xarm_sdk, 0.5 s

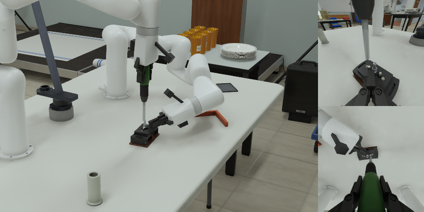R 410 -28 263, -6 -1 -100, 0 -100 1, 37. L 435 15 66, -62 -73 -29, -76 65 -1, 0. Camera 1199 -1410 786, -43 82 -37, 88 47 2
right.set_servo_cartesian([410.1, -27.6, 262.8, 179.6, 3.5, 0.0])
right.set_gripper_position(351)
left.set_servo_cartesian([435.2, 14.7, 66.4, -177.9, -73.0, -132.8])
left.set_gripper_position(0)

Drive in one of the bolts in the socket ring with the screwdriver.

right.set_servo_cartesian([407.3, -26.1, 238.7, 179.8, 3.4, 0.0])
right.set_gripper_position(0)
left.set_servo_cartesian([433.4, 15.5, 57.5, -179.9, -72.3, -131.0])
